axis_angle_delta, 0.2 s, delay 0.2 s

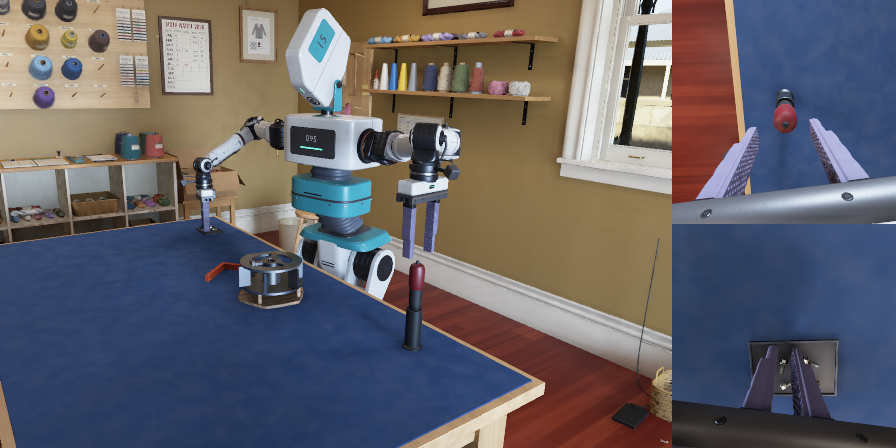R 194 -536 19, 4 6 -100, -44 -90 -7, 17. L 459 622 247, 0 0 -100, 99 -12 0, 66. Base. Camera 1505 1232 622, -75 -61 -26, -64 77 3

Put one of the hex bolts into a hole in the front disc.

right position: 0.0 0.0 -0.2; rotation: -0.64 -0.70 0.31 0.1; gripper: 0.0
